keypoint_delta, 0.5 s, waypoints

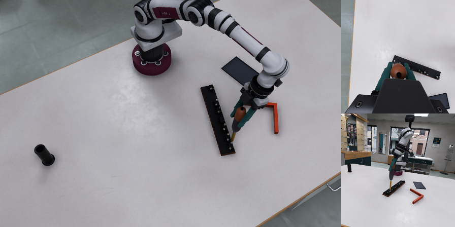R 208 972 552, -30 94 -16, -46 0 89, 32. Camera 1184, -1 86 51, 100 1 0

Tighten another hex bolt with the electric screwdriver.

R502507500486499527515499470
